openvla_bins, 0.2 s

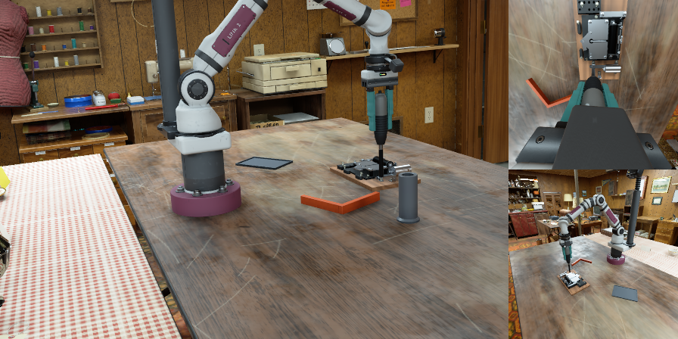R 315 -111 1529, 7 97 25, 97 -12 20, 32. Camera 450, -7 -97 -25

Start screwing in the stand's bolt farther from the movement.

128 129 129 128 128 128 1
